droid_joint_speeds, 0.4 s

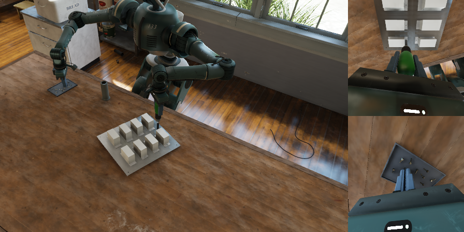R joints 66 58 -83 92 -103 77 -103, 468 -335 15, 0 0 -100, 68 73 0, 2. L joints 102 76 -98 115 -86 92 14, 388 354 184, 0 0 -100, -42 -91 0, 35. Torso joints 348. Base. Camera 1138 1023 1091, -58 -44 -68, -65 76 5

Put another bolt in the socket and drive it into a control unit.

[0.00, 0.00, 0.00, 0.00, 0.00, 0.00, 0.00, 1.00, -0.04, 0.00, -0.02, 0.00, -0.03, -0.05, 0.00, 1.00, 0.000, 0.000, 0.000, 0.000]
